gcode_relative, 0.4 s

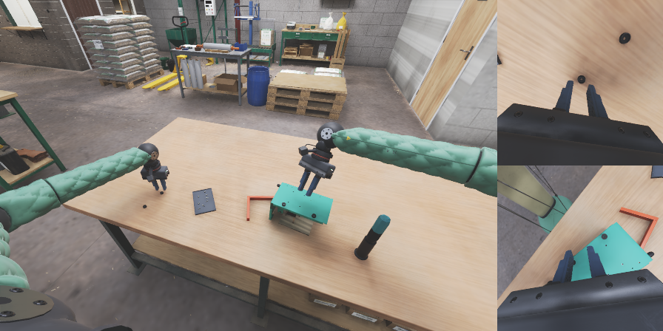R 700 1 227, -47 21 -86, 59 80 -13, 27. L 697 670 34, 0 -1 -100, -32 95 0, 26. Base. Camera 145 31 760, 74 24 -63, 31 -95 0

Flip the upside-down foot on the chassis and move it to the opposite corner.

T1 G91 G1 X4.0 Y48.3 Z-42.2 A-10.3 B-19.1 C-8.5 S27.3
T2 G91 G1 X0.2 Y0.3 Z-0.5
